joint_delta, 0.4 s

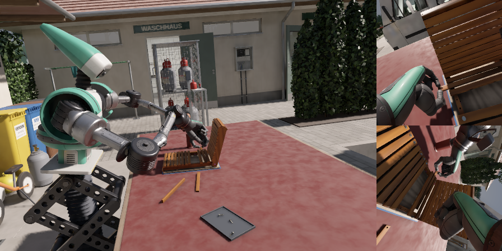R joints 67 27 -64 107 33 -71 -15, 563 3 114, 55 -29 -78, 34 93 -11, 0, tips 21 44 80, 18 46 124, 6 43 74, -10 40 66, -22 38 60. L joints 91 62 -102 105 50 -33 71, 577 188 33, 6 -33 -94, -100 0 -6, 2, tips 18 -34 106, 19 -57 108, 7 -45 63, -10 -43 56, -22 -42 51. Torso joints 196. Base. Camera 359 -1144 481, 12 97 -22, 99 -14 -9

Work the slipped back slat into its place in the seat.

Rt499501500i499501500m500500500r500500500l500500500 L500500500500500500500498t500496497i501504497m500501501r500500500l501501500 B500500500
